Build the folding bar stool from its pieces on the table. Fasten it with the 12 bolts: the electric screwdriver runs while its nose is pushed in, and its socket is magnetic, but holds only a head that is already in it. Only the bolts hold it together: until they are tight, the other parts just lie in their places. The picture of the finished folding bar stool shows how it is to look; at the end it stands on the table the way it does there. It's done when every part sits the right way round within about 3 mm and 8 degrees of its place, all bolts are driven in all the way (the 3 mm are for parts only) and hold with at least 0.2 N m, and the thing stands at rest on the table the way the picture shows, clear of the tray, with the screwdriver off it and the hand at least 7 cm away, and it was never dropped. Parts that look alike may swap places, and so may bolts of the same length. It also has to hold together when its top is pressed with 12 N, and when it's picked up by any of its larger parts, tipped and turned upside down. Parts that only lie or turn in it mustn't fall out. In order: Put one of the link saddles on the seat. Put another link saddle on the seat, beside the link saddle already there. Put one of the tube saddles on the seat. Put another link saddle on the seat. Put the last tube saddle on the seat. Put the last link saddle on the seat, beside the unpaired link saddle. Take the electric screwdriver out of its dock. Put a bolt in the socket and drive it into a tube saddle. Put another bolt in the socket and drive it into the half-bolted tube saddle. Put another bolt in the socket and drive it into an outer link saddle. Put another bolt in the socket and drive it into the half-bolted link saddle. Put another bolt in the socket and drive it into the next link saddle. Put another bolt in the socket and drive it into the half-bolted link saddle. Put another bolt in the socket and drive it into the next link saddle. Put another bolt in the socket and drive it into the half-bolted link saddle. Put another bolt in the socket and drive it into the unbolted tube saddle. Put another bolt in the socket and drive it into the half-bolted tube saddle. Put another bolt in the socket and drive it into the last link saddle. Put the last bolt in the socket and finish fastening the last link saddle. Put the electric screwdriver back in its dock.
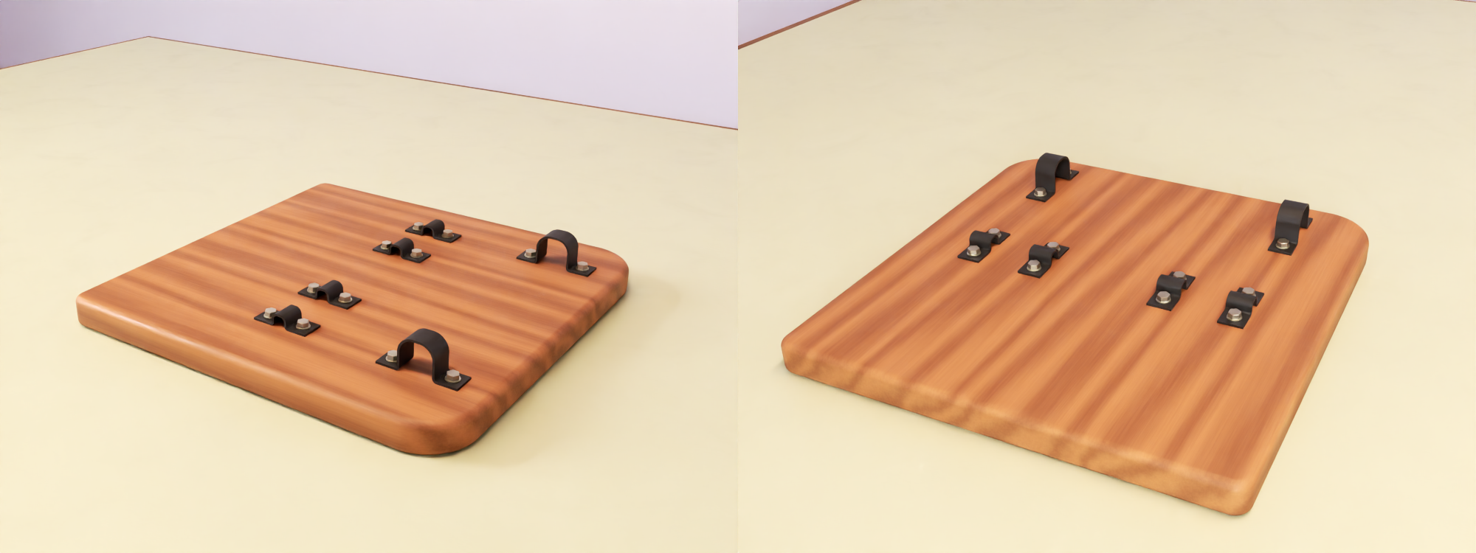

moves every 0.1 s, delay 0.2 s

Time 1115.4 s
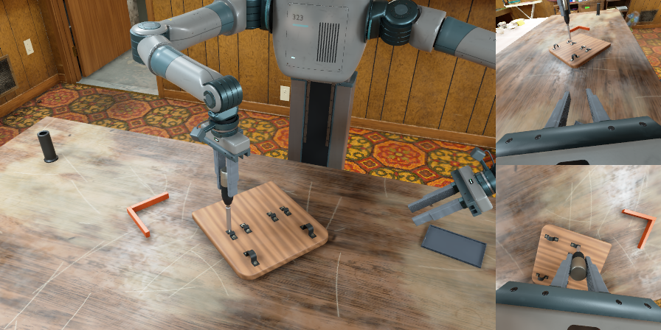C535 R481677474500600500434500575032e430603543 L600695470420559507508499600040e698621531

hold
R499499501
hold
hold
hold
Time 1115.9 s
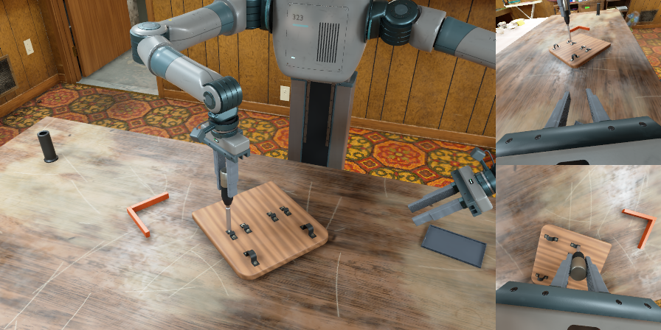C535 R481677474500600500434500575032e430604543 L600695470420559507508499600040e698621531

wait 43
R500499501
hold
R499500501
R499500502
R499500502
hold
R499500501
